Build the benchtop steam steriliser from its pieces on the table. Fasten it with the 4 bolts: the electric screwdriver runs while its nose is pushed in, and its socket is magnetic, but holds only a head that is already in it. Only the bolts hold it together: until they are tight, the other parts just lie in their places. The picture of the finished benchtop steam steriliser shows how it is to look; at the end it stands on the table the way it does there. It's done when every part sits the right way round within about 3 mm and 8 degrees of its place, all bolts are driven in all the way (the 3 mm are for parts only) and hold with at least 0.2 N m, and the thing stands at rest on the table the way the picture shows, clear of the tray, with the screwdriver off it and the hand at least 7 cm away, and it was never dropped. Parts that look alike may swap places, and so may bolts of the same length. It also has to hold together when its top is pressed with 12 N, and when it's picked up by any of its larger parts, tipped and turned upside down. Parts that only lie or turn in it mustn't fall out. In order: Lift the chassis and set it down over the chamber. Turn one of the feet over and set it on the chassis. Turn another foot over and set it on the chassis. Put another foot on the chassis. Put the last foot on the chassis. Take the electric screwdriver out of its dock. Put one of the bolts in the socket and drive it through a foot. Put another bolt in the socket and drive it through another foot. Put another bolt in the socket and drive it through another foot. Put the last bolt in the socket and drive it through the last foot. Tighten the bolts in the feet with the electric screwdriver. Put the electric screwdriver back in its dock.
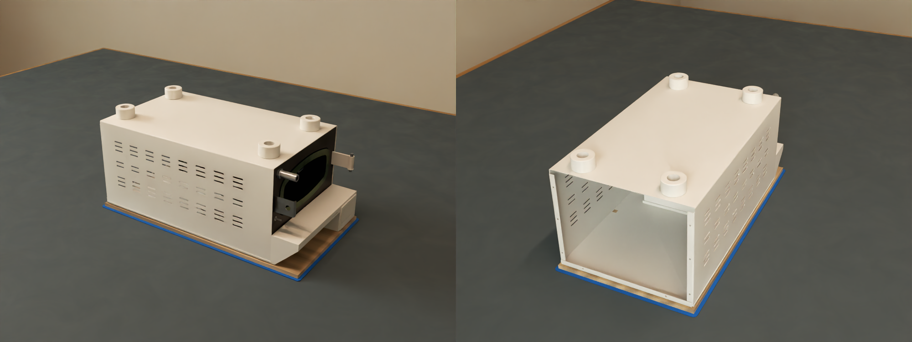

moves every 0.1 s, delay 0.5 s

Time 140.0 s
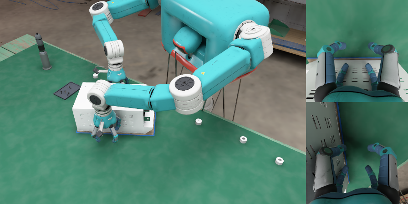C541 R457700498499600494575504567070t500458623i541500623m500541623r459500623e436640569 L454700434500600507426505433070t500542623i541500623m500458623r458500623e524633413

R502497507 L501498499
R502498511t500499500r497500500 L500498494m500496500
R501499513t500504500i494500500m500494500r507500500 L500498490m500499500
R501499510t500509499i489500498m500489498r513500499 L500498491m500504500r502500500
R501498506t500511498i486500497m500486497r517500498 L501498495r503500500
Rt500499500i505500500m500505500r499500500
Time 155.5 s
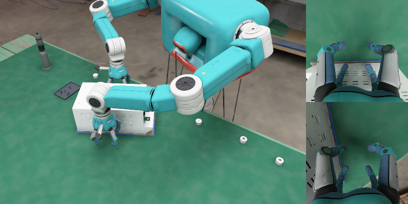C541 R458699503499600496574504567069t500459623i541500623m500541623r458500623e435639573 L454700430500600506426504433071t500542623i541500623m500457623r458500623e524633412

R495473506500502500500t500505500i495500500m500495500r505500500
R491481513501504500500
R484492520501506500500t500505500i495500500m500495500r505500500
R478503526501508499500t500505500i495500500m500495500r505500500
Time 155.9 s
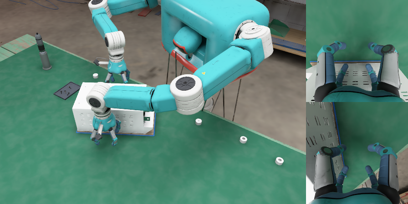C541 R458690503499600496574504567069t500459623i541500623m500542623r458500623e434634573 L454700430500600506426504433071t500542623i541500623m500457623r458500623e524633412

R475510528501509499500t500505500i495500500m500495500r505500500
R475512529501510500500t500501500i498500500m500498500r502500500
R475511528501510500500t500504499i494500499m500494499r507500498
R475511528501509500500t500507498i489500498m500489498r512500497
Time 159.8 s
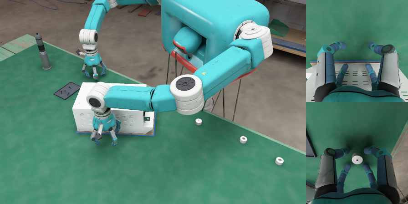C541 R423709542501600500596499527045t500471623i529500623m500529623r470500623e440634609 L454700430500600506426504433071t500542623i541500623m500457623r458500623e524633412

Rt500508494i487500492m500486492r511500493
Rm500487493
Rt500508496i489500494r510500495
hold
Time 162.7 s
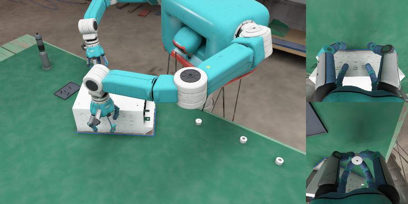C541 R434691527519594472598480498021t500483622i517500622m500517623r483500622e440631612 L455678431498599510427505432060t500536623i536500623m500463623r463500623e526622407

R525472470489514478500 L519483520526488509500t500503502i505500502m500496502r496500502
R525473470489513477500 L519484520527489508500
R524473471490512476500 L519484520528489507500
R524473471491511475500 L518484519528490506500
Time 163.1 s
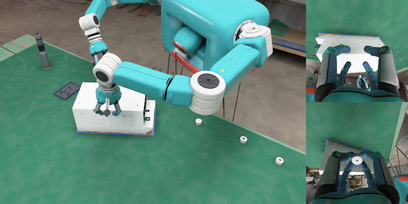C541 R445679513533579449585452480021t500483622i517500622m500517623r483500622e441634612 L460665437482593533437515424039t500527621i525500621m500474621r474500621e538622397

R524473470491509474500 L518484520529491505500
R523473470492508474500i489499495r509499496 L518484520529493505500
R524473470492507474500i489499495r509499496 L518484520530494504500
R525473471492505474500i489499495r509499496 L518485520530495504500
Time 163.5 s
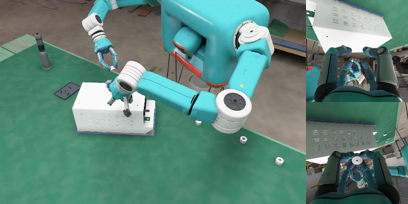C541 R455667499544556430559423475021t500483622i517500622m500517623r483500622e441640609 L468658447463570561448539424043t500529623i528500622m500472623r472500623e555632389

R523475472493503474500i489499495r509499496 L517486520529496503500
R519479475494502478500i489499495r509499496 L514487517524498503500e517540518
R514484482495502484500i489499495r509499496 L510490513518499502500
R509490490497501490500i489499495r509499496 L507494508511500501500
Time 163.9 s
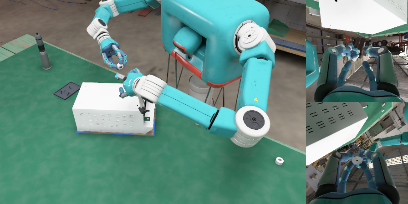C541 R466655486551528419521404481021t500483622i517500622m500517623r483500622e441648601 L475651455451535580452566442045t500529623i529500623m500471623r471500623e568645389

R504495497i489499495r509499496 L503497504
Ri489499495r509499496
Ri489499495r509499496
Ri490499495r509499496
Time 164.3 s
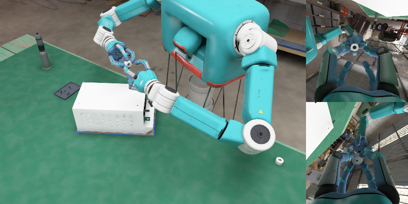C541 R474646474553501415486401490021t500483622i517500622m500517623r483500622e444657591 L481645463447502585452582468045t500529623i529500623m500471623r471500623e576661395

Ri490499495r509499496
Ri490499495r509499496
Ri490499496r509499496
Ri490499496r509499496
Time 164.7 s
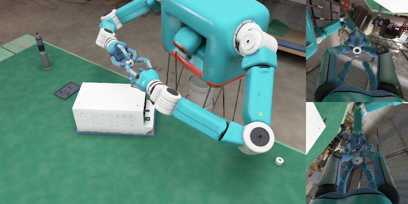C541 R475645474553500415485402491021t500483622i517500622m500517623r483500622e444658590 L481645463447500585451582469045t500529623i529500623m500471623r471500623e576663396

Ri490499496r509499496
Ri489499495r509499496
Ri489499495r509499496
Ri489499495r509499496
Ri489499495r509499496
Ri489499495r509499496
Ri489499495r509499496
Ri489499495r509499496 L499498503
Ri489499495r509499496 L497498506
Ri489499495r509499496 L495499509
Ri489499495r509499496 L493499512
Ri489499495r509499496 L493499513
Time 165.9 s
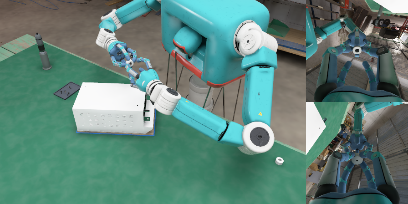C541 R475645474553500415485402490021t500483622i517500622m500517623r483500622e444658590 L481645463447500585451582469045t500529623i529500623m500471623r471500623e576663396

Ri489499495r509499496 L494499512
Ri489499495r509499496 L496498508
Ri489499495r509499496 L498498505
Rt500508496i490499495r509499496
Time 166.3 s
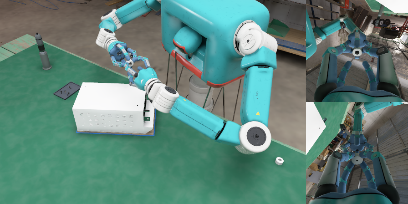C541 R475645474553500415485402490021t500483622i517500622m500517623r483500622e444658590 L479645468447500585451582470045t500529623i529500623m500471623r471500623e573663397

Ri490499495r509499496
Ri490499495m501487494r509499496 Lt500498500i499500501m500502500r502500500
Ri490499496r509499496 Lt500489500i491500501m500510500r510500500
Ri490499496r509499496 Lt500487500i488500500m500512500r512500500
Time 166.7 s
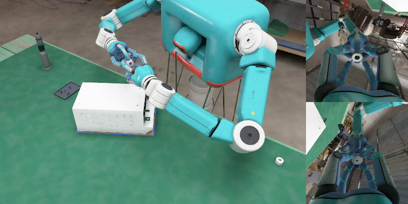C541 R475645474553500415485402490021t500483622i517500622m500517623r483500622e444658590 L477645471447500585451582470045t500529623i529500623m500471623r471500623e570662397

Ri490499496m501487494r509499496 Lt500487500i487500500m500512500r513500500
Ri489499495m501487494r509499496 Lt500497499i494500499m500506499r506500499
Ri489499495m501487494r509499496 Lt500496497i494500497m500506497r506500497
Ri489499495m501487494r509498496 Lt500493495i491500494m500510494r510500494
Ri489498495m501487494r509498496 Lt500491496i489500494m500512494r512500494
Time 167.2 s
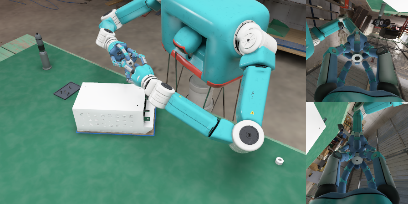C541 R475645474553500415485402490021t500483622i517500622m500517623r483500622e444658590 L477645471447500585451582469030t500521624i523500624m500477623r477500624e569662397

Ri489498495m501487494r509498496 L500498500
Ri489498495m501487494r509498496
Ri490498495m501487494r509498496
Ri490498495m501487494r509498496 Lt500492496i491500496
Ri490498495m501487494r509498496
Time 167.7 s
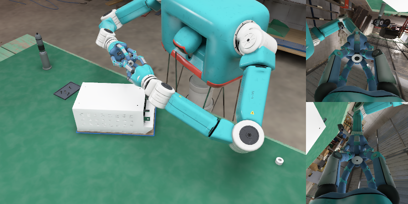C541 R475645474553500415485402490021t500483622i517500622m500517623r483500622e444658590 L477645471447500585451582469021t500517622i517500622m500482622r482500623e569662397

Ri490498496m501487494r509498496
Rt500505498i494499498m500492497r505499498
Rt500501500i499500500m500499500r501500500
Rt500499500i501500500m500501500r499500500
Rt500497500i502500500m500502500r498500500
Rt500496499i503500499m500503499r497500499
Rt500494500i506500500m500506500r493500500
Rt500491500i509500500m500509500r491500500
Rt500492501i508500501r492500501 Li491501496
Ri506500500 Li491501496r511501494
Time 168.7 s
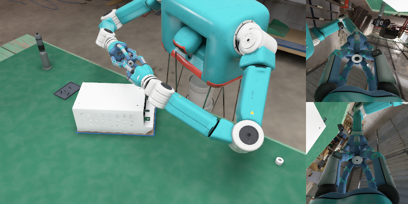C541 R475645474553500415485402491024t500482623i519500623m500519623r481500623e444658590 L477645471447500585451582469021t500517623i517500622m500482622r482500623e569662397

Ri503500500m500503500 Li491501496r511501494
Li491501496
Rr499500500 Li491501496r511501495
Li491501496r511501495
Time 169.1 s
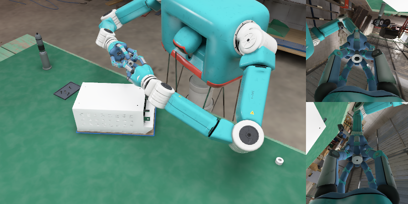C541 R475645474553500415485402490038t500474623i525500623m500526623r474500622e444658590 L477645471447500585451582469021t500517622i517500622m500482622r482500623e569662397

Li491501496r511501495
Li491501496r511501495
Li491501496r511501495
Li491501496m499511495r511501495
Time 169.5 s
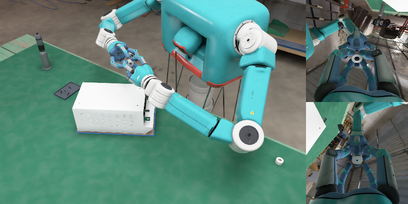C541 R475645474553500415485402490046t500471623i529500623m500530623r471500623e444658590 L477645471447500585451582469021t500517622i517500622m500482622r482500622e569662397

Li491501496m499511495r511501495
R500498502 L502498498i491501496m499511495r511501495
R498498505 L504498495i491501496m499511495r511501495
R494498512501500502500 L507500493497500501500i491501496m499511495r511501495
R489498521504500505500 L508501491493500501500i491501496m499511495r511501495
R484497530509500509500 L507503494485501500500i491501496r511501495
R482496537514499515500 L505505501477502500500i491501496r511501495
R480496540517498519500 L504507505473503501500i491501496r511501495
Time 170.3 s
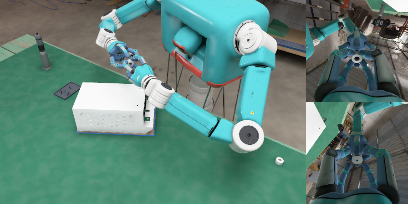C541 R474645475553500415485402490046t500471623i529500623m500530623r471500623e444658591 L477645470447500585452582469021t500517622i517500622m500482622r482500622e570662397

R478496542519498520500 L503508507471505501500i491501496r511501495
R478496542520497520500e501451525 L503508507471506500500i491501496m499511494r511501495e477462493
R478496542520496520500 L503508507471508499500i491501496m499511494r511501495
R478496541520495520500 L502509507471509498500i491501496r511501495
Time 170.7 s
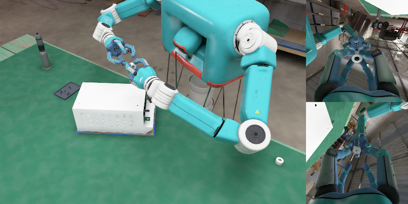C541 R469645485552514416495402481046t500471623i529500623m500530623r471500623e441645603 L480647467448514584451576457021t500517622i517500622m500482622r482500622e571652391

R478497541521495519500 L502508507472510498500i491501496m499511495r511501495
R478497541521495519500 L502508508472512497500i491501496m499511495r511501495
R479496541521494519500 L503509508473513496500i491501496m499511495r511501495
R479497541521493518500 L502509508474514495500i491501496m499511495r511501495
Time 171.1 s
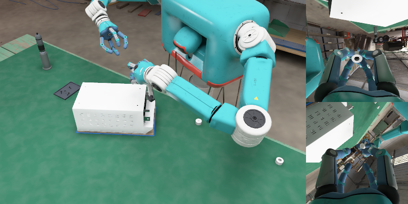C541 R459645503545551427524414455046t500471623i529500623m500530623r471500623e441623615 L481653470454548575445551434021t500516622i517500622m500482622r482500622e562635387

R478497541522493517500 L502509508474514494500i491501496m499511495r511501495
R479497540522493516500 L502510509475515493500i491501496m499511495r511501495
R480498539522493515500 L502510509476516492500i491501496m499511495r511501495
R484498532518494513500 L502510508478516491500i491501496m499511495r511501495
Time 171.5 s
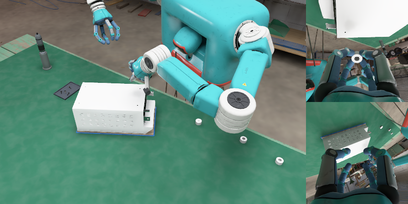C541 R448645524528585455553447433046t500471623i529500623m500530623r471500623e444610619 L482659473469580551433520428021t500516622i517500622m500482622r483500622e547623392

R490498522512496509500 L502510508480514491500i491501496m499511495r511501495
R495498512507498505500 L502510506485511493500i491502496m499511495r511501495
L501508504491507496500i491502496m499511495r511501495
L501504501496503498500i491502496m499511495r511502495
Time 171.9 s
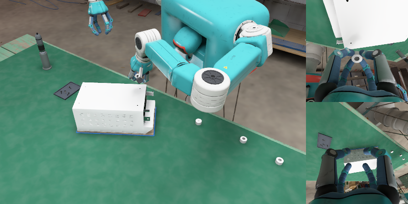C541 R438645543509599487568485428046t500471623i529500623m500530623r471500623e445604620 L483664475487597523419503441021t500516622i517500622m500482622r483500622e530614403

Li491502496m499511495r511502495
L500498501i491502496m499511495r511502495
L500498501t500492496i492502496m499511495r511502495
Li492502496m499511495r511502495
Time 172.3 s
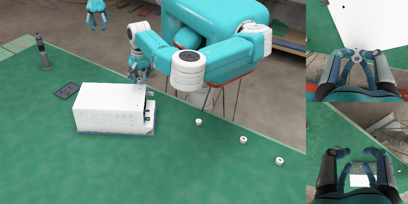C541 R434645549500600499572500430046t500471623i529500623m500530623r471500623e445603620 L484669477499600502411500455021t500516622i517500622m500482622r483500622e521611414

Li492502496m499511495r511502495
Li491502496m499511495r511502495
Li491502497m499511496r511502495
Li492502497m499511496r511502495
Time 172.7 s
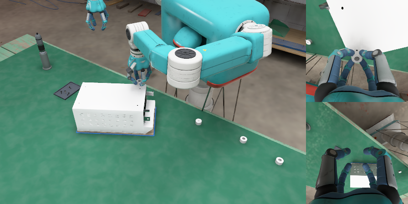C541 R434645549500600500572500430046t500471623i529500623m500530623r471500623e445603620 L484670477500600500410500456021t500516622i517500622m500482622r483500622e520611415

Li491502496m499511495r511502495
Li491502496m499511495r511502495
Li491502496m499511495r511502495
L501500500i491502496m499511495r511502495
L501502500i491502496m499511495r511502495
L500506501i491502496m499511495r511502495
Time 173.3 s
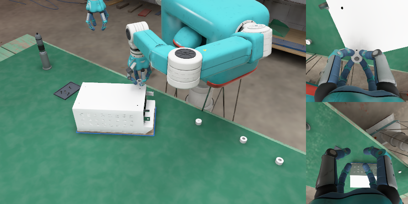C541 R434645549500600500572500430046t500471623i529500623m500530623r471500623e445603620 L484670477500600500410500456021t500516622i517500622m500482622r483500622e520611415

L500509501i491502496m499511495r511502495
L501510500i491502496m499511495r511502495
L501509500i491502496m499511495r511502495
L501506500i491502496m499511495r511502495
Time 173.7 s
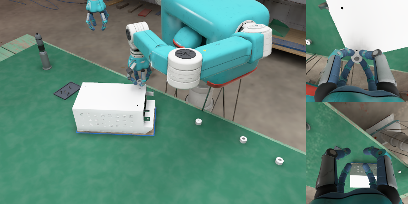C541 R434645549500600500572500430046t500471623i529500623m500530623r471500623e445603620 L484670477500600500410500456021t500516622i517500622m500482622r483500622e520611414

L501502500i491502496m499511495r511502495
L501500500i491502496m499511494r511502495
Li491502496m499511494r511502495
Lt500496498i496501498m499506498r506501498
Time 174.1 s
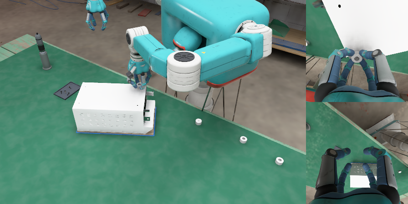C541 R434645549500600500572500430046t500471623i529500623m500530623r471500623e445603620 L484675477500600500410500456021t500516622i517500622m500482622r483500622e520614415

Lt500501500i500500501m500500501r501500500
Lt500502500i502500500m500499500r499500500
Lt500503500i503500500m500497500r497500500
Lt500503500i504500500m500496500r496500500
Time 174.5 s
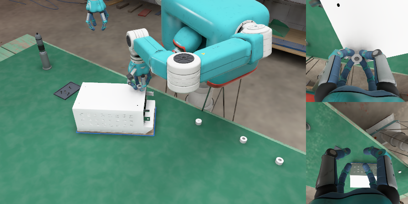C541 R434645549500600500572500430046t500471623i529500623m500530623r471500623e445603620 L484676477500600500410500456021t500516622i517500622m500482622r483500622e520614415

Lt500508500i507500500m500492500r492500500
Li507500500
Lt500506500
Lt500503501i503500501
Li502500501m500499501r499500501
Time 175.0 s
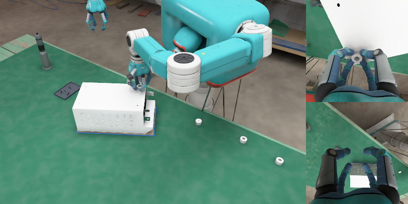C541 R434645549500600500572500430046t500471623i529500623m500530623r471500623e445603620 L484676477500600500410500456027t500520622i520500622m500479623r480500622e520615415

hold
hold
hold
hold
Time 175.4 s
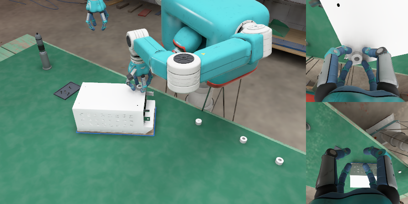C541 R434645549500600500572500430046t500471623i529500623m500530623r471500623e445603620 L484676477500600500410500456041t500527623i527500623m500473623r473500623e520615415

hold
hold
hold
hold
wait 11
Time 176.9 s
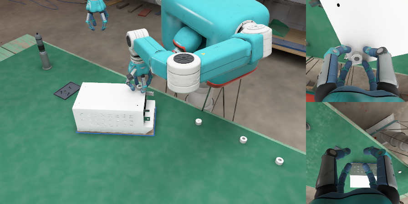C541 R434645549500600500572500430046t500471623i529500623m500530623r471500623e445603620 L484676477500600500410500456042t500528623i527500623m500472623r473500623e520615415

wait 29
R500499501
R500503501 L500494501
R500509502 L501489500
R499519503 L505484496500499500500
R498527503 L510481491500498500500
R498531504 L516484483500496500500
R499530504 L522490477500494500500
R500523503 L526494473500494500500
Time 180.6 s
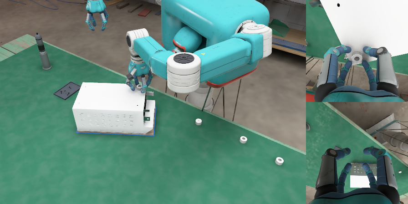C541 R434647549500600500572499430046t500471623i529500623m500530623r471500623e445603620 L484675477500600500410500456042t500528623i527500623m500472623r473500623e520613414

R500514502 L527495472500494500500
R500506501 L526496473500494499500
L525496475500494499500e529493479
L520495480500496500500
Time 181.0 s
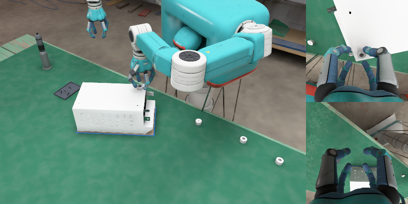C541 R433661551500600500572499430046t500471623i529500623m500530623r471500623e446608622 L490669470499600500413500451042t500528623i527500623m500472623r473500623e527610407

L513496487500497500500
L506498494
L502498498
hold
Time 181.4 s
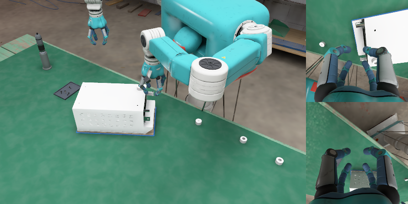C541 R433665551500600500572499430046t500471623i529500623m500530623r471500623e446609622 L500668459500600500417500444042t500528623i527500623m500472623r473500623e539608396

hold
hold
hold
hold
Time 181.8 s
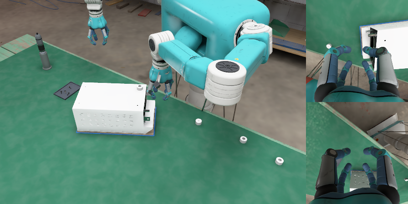C541 R433665551500600500572500430046t500471623i529500623m500530623r471500623e446609622 L505667454500600501419500441042t500528623i527500623m500472623r473500623e544607393

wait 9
B499500500
B491500500
B476500500
B462500500
R504497503 B453500501
